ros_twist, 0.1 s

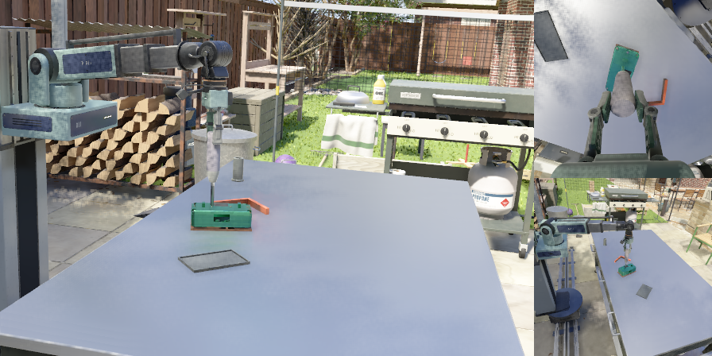R 643 -224 255, 2 0 -100, -61 79 -1, 37. Base. Camera 1143 -1907 555, -20 95 -23, 98 21 5

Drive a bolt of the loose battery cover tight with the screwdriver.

twist: {linear: {x: 0.000, y: 0.000, z: 0.019}, angular: {x: 0.00, y: 0.00, z: 0.00}}
gripper: {position: 0.028}
cmd_vel: {linear: {x: 0.000, y: 0.000}, angular: {z: 0.00}}
